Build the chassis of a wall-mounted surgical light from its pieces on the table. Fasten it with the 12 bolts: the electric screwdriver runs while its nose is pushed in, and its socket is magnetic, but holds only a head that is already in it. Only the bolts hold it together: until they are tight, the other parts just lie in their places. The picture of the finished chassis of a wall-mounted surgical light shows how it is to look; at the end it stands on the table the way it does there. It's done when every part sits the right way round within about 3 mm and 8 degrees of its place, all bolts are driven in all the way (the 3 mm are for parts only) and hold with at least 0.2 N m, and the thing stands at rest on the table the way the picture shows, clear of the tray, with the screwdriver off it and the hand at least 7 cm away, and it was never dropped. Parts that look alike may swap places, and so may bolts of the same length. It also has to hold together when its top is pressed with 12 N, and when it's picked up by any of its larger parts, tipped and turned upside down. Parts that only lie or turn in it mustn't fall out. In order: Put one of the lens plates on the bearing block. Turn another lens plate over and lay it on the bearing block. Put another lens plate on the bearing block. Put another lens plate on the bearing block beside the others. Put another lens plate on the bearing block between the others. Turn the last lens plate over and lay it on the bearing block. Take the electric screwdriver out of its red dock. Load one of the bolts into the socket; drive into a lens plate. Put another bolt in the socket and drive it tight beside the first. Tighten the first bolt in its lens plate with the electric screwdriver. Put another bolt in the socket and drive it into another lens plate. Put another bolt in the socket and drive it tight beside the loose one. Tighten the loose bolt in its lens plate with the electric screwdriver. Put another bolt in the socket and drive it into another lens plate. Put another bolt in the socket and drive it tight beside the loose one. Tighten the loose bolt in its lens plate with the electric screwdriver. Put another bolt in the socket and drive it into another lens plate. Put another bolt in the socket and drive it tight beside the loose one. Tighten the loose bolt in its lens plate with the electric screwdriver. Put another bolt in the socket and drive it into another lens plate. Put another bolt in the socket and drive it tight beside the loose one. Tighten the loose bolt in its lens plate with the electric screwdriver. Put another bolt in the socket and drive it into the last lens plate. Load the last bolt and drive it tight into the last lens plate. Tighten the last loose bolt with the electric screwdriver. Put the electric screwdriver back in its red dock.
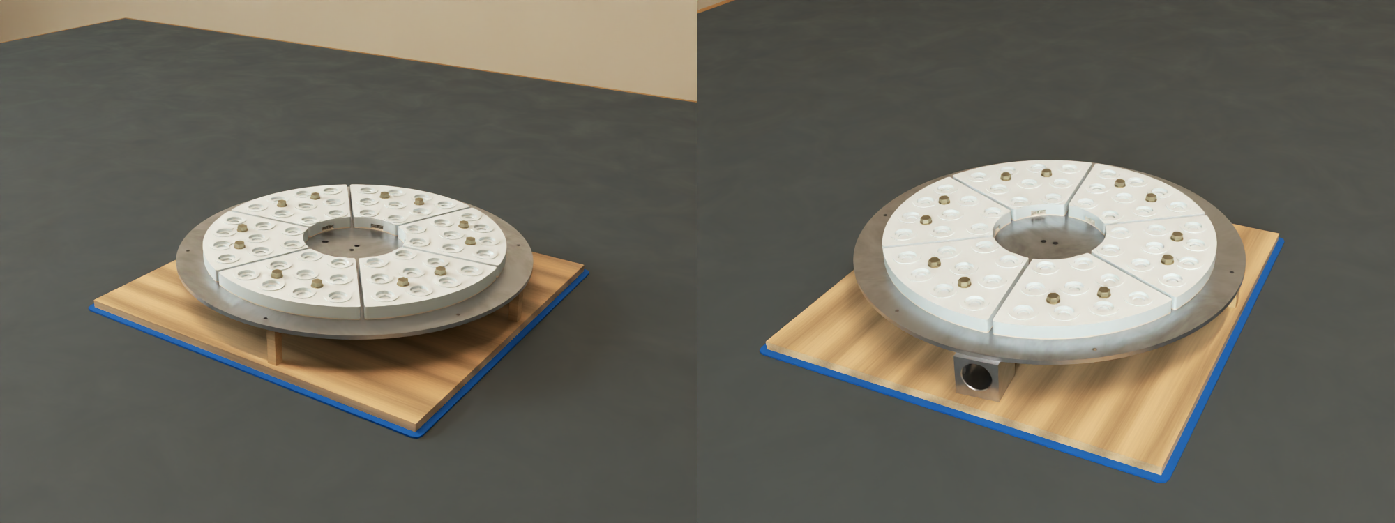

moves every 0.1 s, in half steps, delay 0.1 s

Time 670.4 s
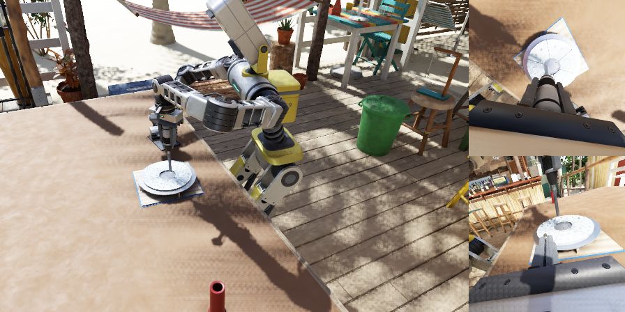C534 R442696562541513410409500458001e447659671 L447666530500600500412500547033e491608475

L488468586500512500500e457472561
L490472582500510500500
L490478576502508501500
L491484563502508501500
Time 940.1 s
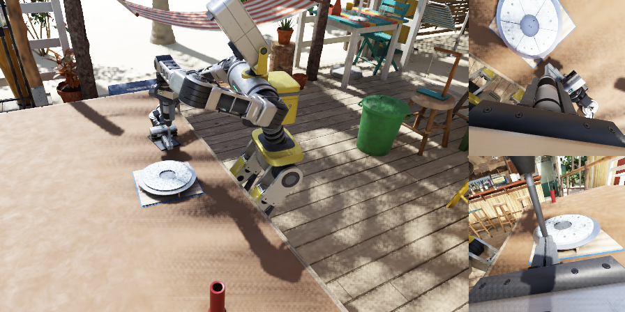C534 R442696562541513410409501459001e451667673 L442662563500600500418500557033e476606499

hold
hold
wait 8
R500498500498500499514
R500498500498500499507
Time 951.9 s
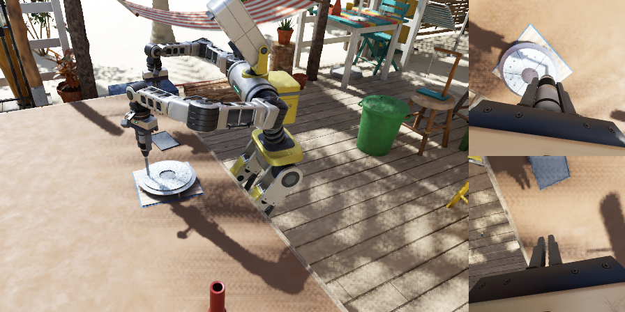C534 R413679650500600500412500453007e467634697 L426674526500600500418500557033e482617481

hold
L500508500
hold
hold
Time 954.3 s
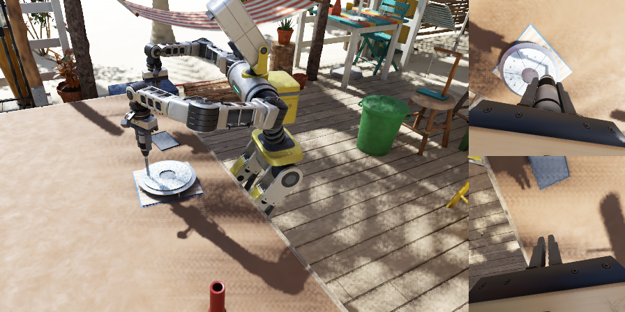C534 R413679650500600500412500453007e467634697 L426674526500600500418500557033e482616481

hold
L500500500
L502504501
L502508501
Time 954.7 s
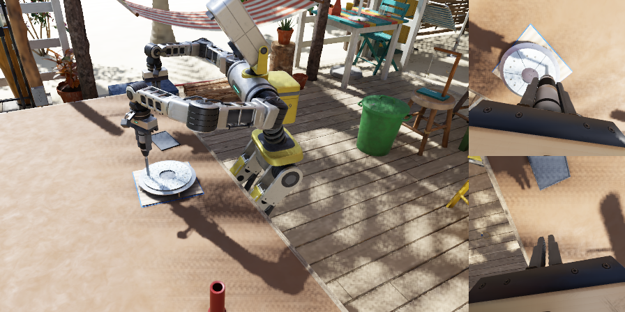C534 R413679650500600500412500453007e467634697 L426674526500600500418500557033e482616481

L500510500
L500510500
hold
hold
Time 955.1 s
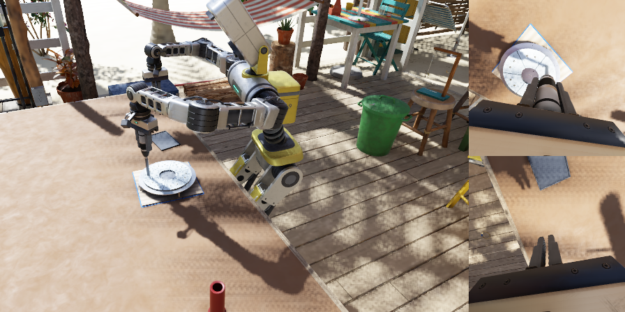C534 R413679650500600500412500453007e467634697 L426675526500600500418500557033e482617481

L500508500
hold
hold
L500508500
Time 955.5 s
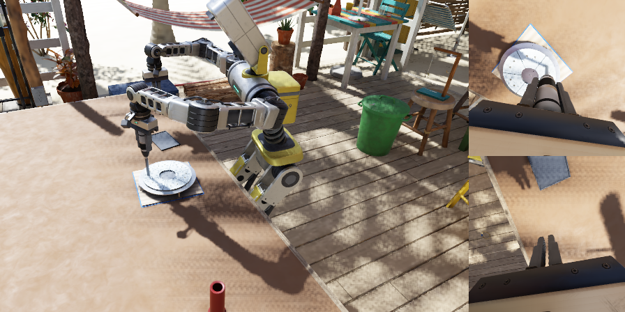C534 R413679650500600500412500453007e467634697 L426675526500600500418500557033e482617481

hold
hold
L500508500
hold
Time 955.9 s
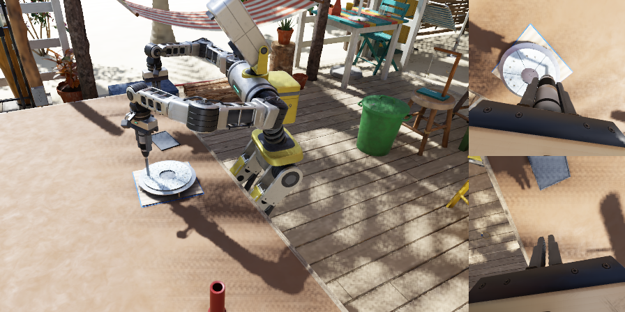C534 R413679650500600500412500453007e467634697 L426675526500600500418500557033e482617481

hold
L500508500
hold
hold
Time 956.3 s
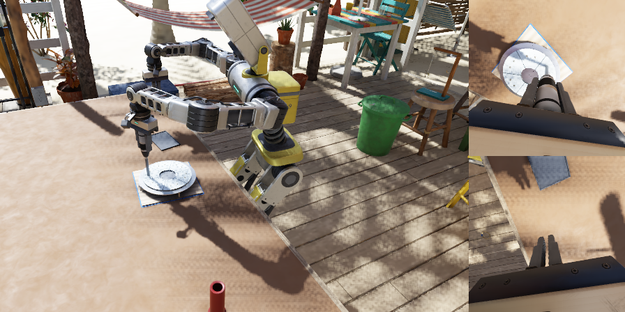C534 R413679650500600500412500453007e467634697 L426675526500600500418500557033e482617481

L500510500
hold
hold
hold
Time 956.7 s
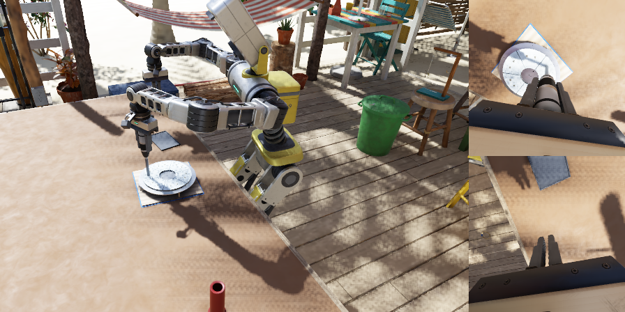C534 R413679650500600500412500453007e467634697 L426675526500600500418500557033e482617481

hold
hold
hold
hold
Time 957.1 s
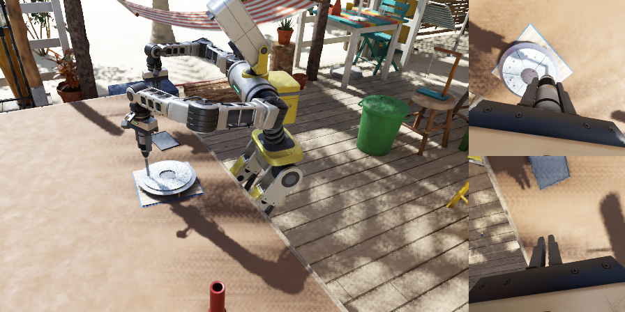C534 R413679650500600500412500453007e467634697 L426675526500600500418500557033e482617481

hold
L500508500
hold
hold
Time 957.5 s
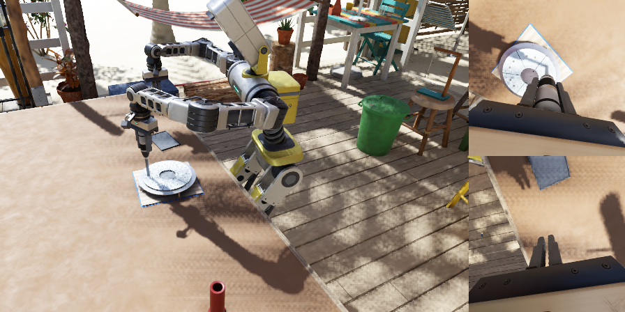C534 R413679650500600500412500453007e467634697 L426676526500600500418500557033e482617481

L500508500
hold
hold
hold
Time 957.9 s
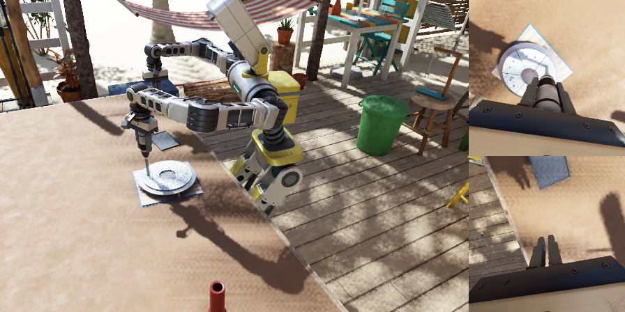C534 R413679650500600500412500453007e467634697 L426676526500600500418500557033e482617481

L500508500
L500508500500502500500
hold
hold
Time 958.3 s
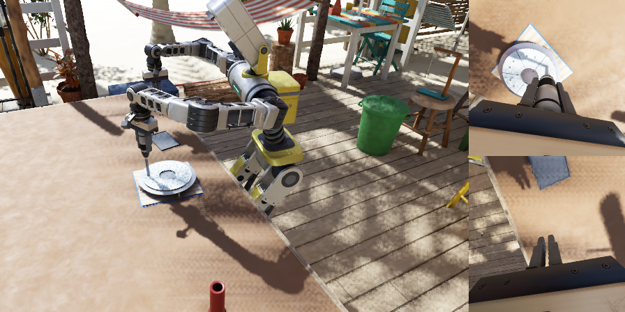C534 R413679650500600500412500453007e467634697 L426676526500600500418500557033e482617481

hold
hold
L500504500
L500502500
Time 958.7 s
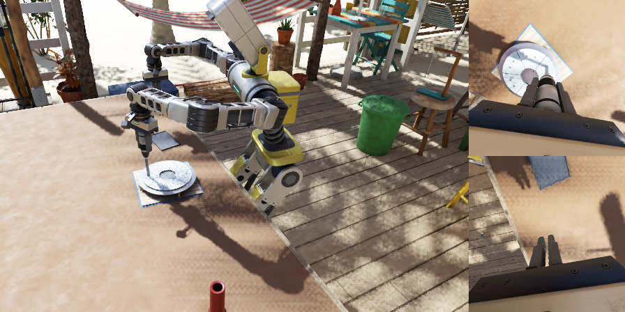C534 R413679650500600500412500453007e467634697 L426675526500600500418500557033e482617481

L500500500
L500500500
L500500500
hold
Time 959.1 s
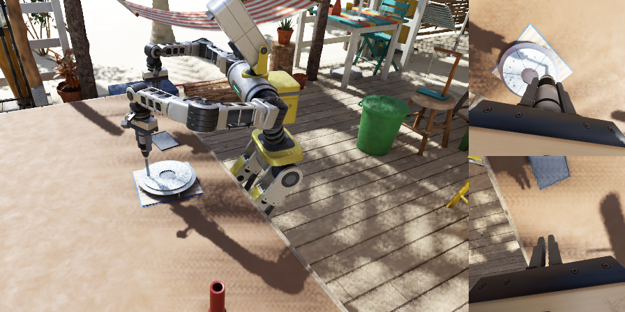C534 R413679650500600500412500453007e467634697 L426675526500600500418500557033e482617481

hold
hold
hold
hold
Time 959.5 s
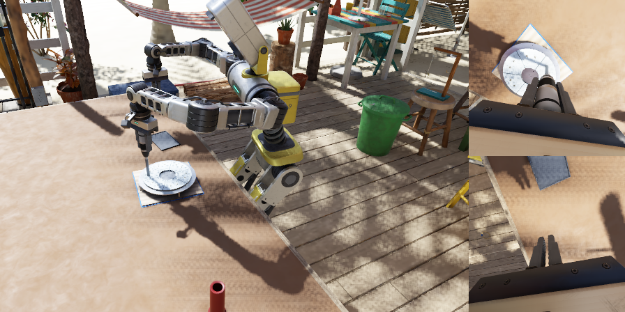C534 R413679650500600500412500453007e467634697 L426675526500600500418500557033e482617481

hold
hold
hold
hold
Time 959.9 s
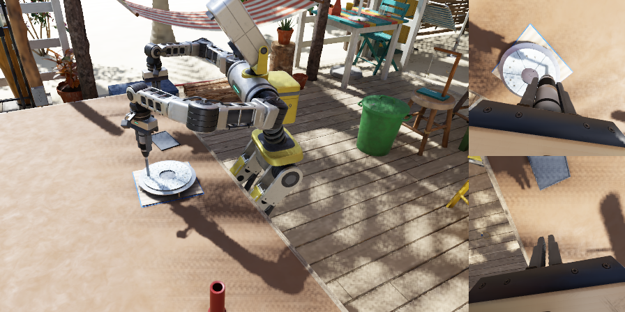C534 R413679650500600500412500453007e467634697 L426675526500600500418500557033e482617481

L500498500
L500494500
L501490503
L500482504
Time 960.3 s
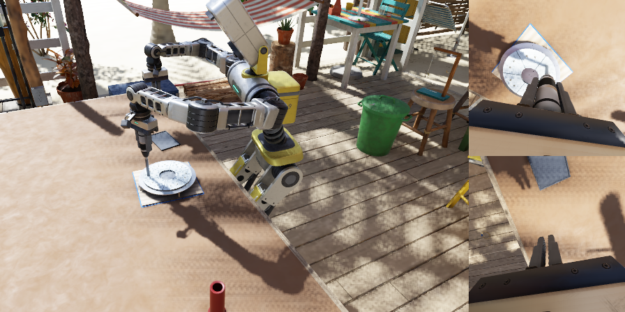C534 R413680650501600500412500453007e467634697 L426675526500600500418500557033e482617481

L501478513
L502486522
L501496526
L500500523
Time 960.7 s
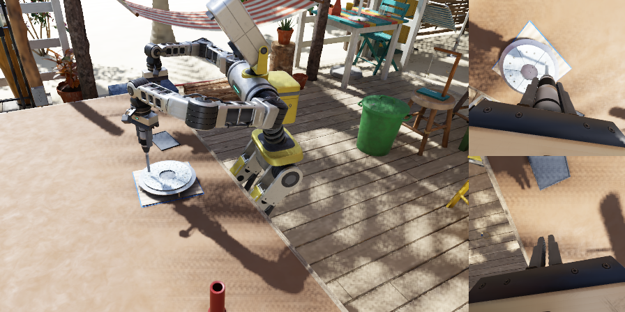C534 R413679650500600500412500453007e467634697 L426672530500600500418500558033e481615483

L501502515
L501504509
L500504504
L499504502
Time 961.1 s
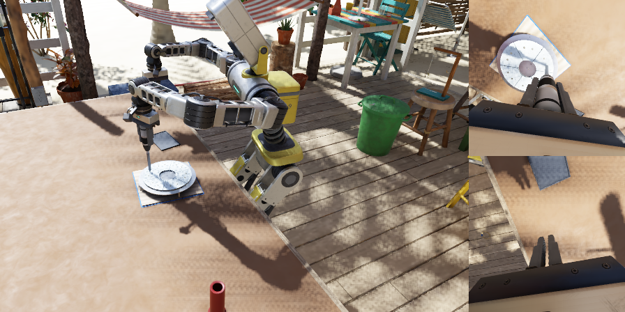C534 R413679650500600500412500453007e467634697 L426673533500600500418500557033e480616485

L500502500
L501502498
L501502498
L500502500
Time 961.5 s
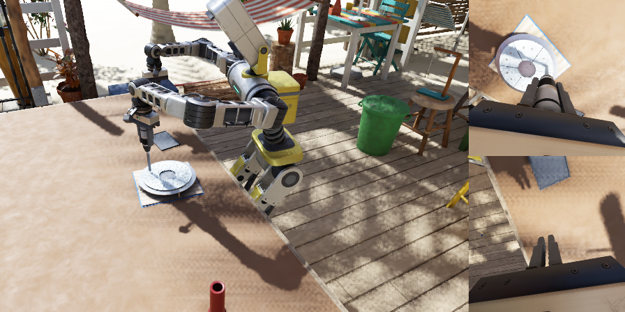C534 R413679650500600500412500453007e467634697 L426674533500600500418500557033e480616484

L500502500
L500502500
hold
hold
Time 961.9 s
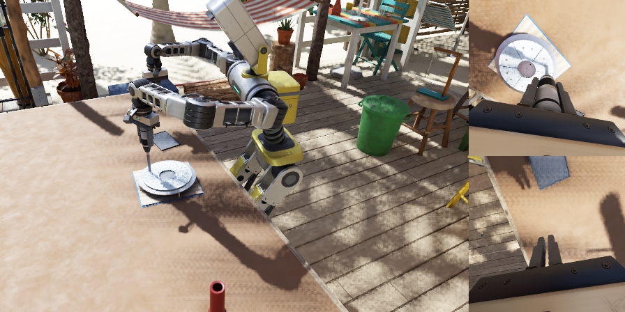C534 R413679650500600500412500453007e467634697 L426674533500600500418500557033e480616484

hold
hold
hold
hold
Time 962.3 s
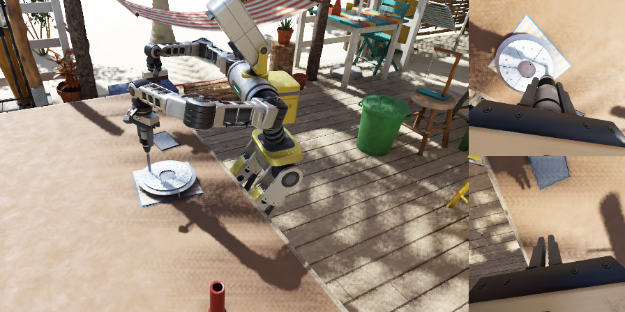C534 R413680650500600500412500453007e467634697 L426674533500600500418500557033e480616484

hold
hold
hold
hold
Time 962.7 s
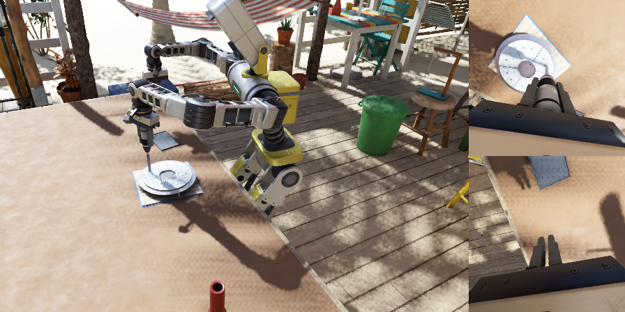C534 R413680650500600500412500453007e467634697 L426674533500600500418500557033e480616484

hold
hold
L500502500
L502504501
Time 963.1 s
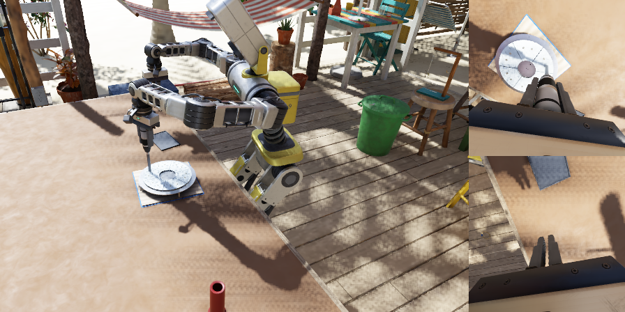C534 R413679650500600500412500453007e467634697 L426674533500600500418500557033e480616484

L502508501
L500510500
L500510500
hold
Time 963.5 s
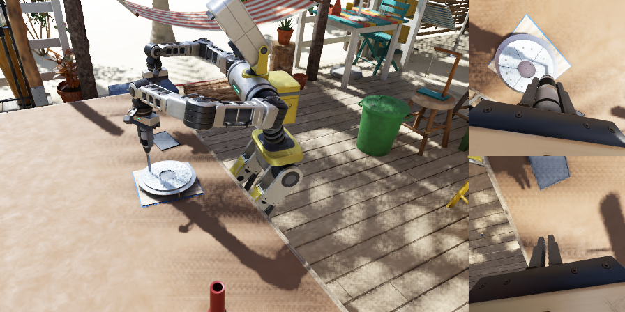C534 R413679650500600500412500453007e467634697 L426675533500600500418500557033e480617484

L500508500
hold
L500508500
hold
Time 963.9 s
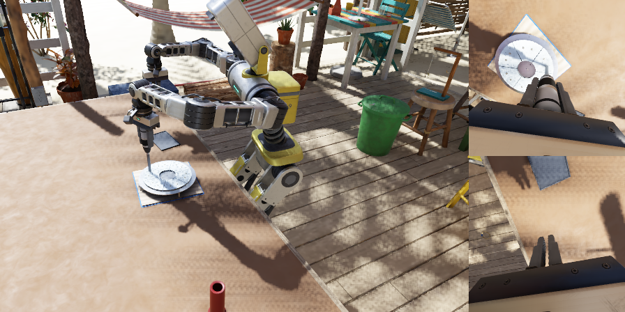C534 R413679650500600500412500453007e467634697 L426675533500600500418500557033e480617484

L500508500
hold
L500508500
hold
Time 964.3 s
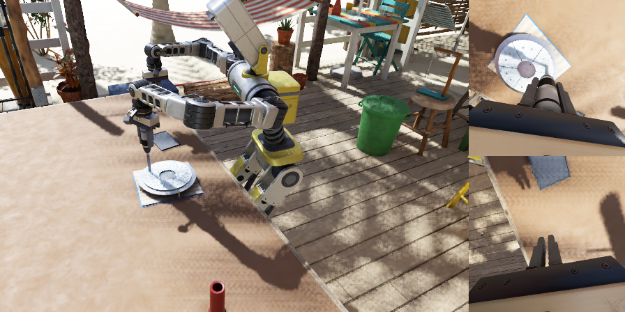C534 R413679650500600500412500453007e467634697 L426675533500600500418500557033e480617484

L500508500
hold
hold
L500508500
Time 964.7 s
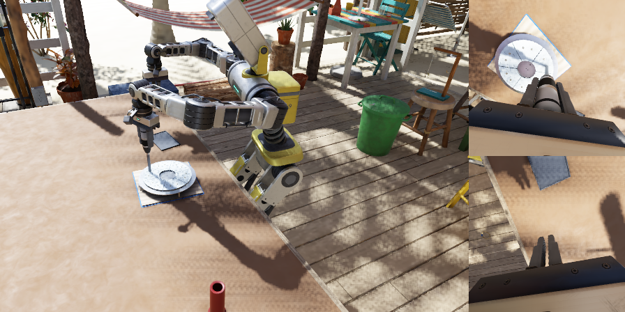C534 R413679650500600500412500453007e467634697 L426675533500600500418500557033e480617484

hold
hold
L500508500
hold
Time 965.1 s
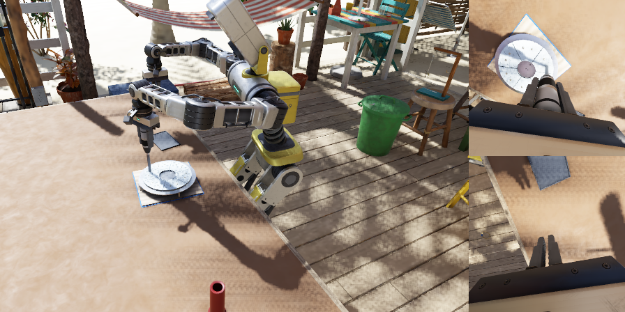C534 R413679650500600500412500453007e467634697 L426675533500600500418500557033e480617484

hold
L500508500
hold
hold
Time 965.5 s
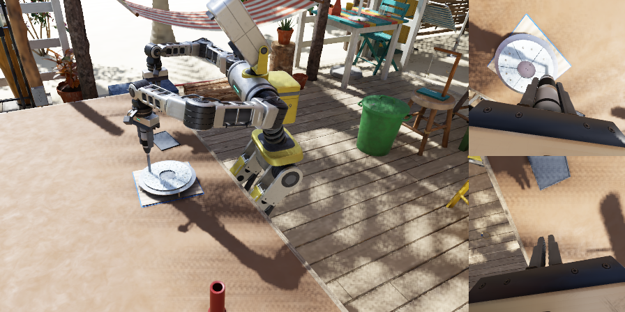C534 R413679650500600500412500453007e467634697 L426675533500600500418500557033e480617484

L500508500
hold
L500508500
hold
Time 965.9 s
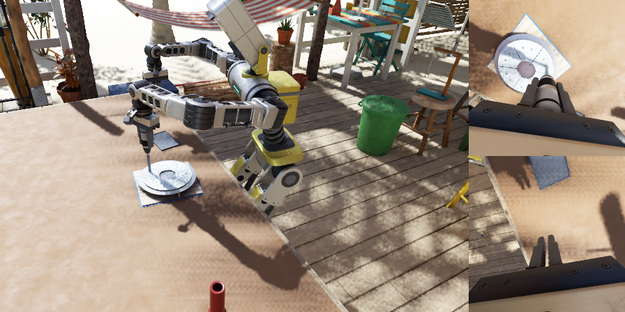C534 R413679650500600500412500453007e467634697 L426675533500600500418500557033e480617484

hold
L500508500
hold
hold
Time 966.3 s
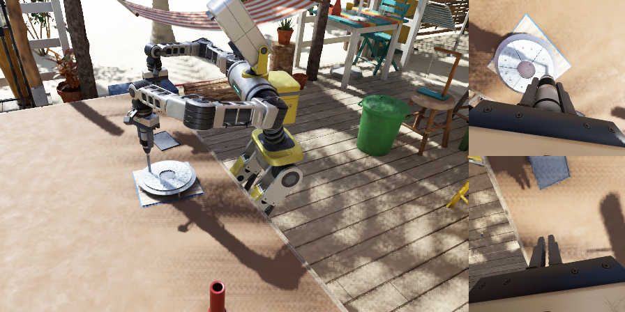C534 R413679650500600500412500453007e467634697 L426676533500600500418500557033e480617484

hold
hold
hold
hold
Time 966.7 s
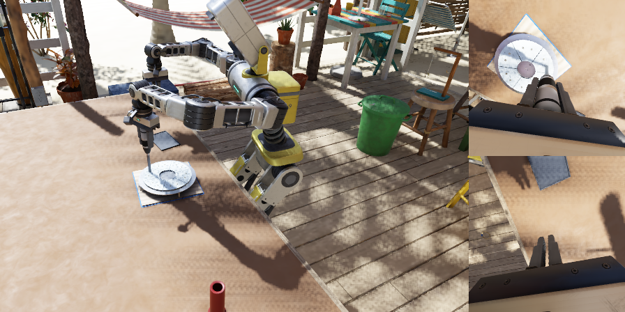C534 R413679650500600500412500453007e467634697 L426676533500600500418500557033e480617484

hold
hold
hold
hold
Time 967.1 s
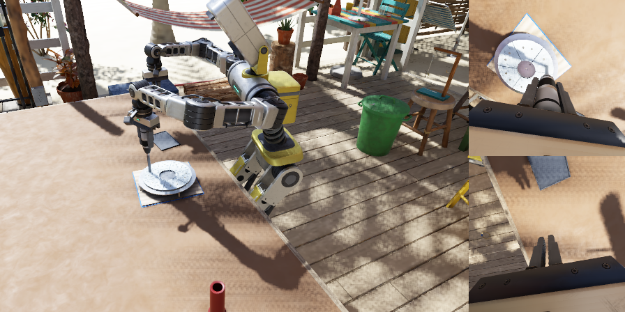C534 R413679650500600500412500453007e467634697 L426676533500600500418500557033e480617484

hold
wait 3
L500504500
L500500500
L500498500
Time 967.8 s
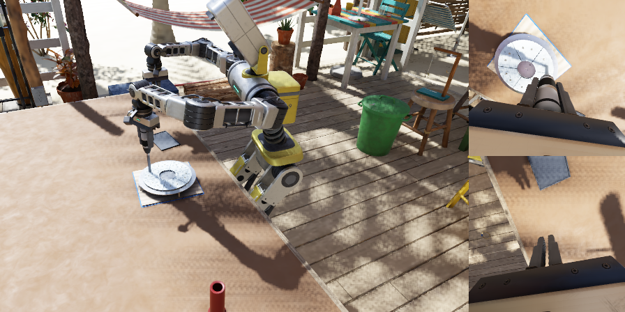C534 R413679650500600500412500453007e467634697 L426675533500600500418500557033e480617484

hold
L500500500
hold
hold
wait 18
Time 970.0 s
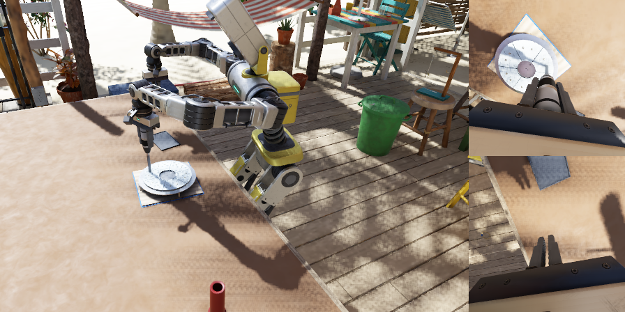C534 R413679650500600500412500453007e467634697 L426675533500600500418500557033e480617484

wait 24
L500498500
L500496500
L500490500
L500480500e503486503
Re502492501 L500466500
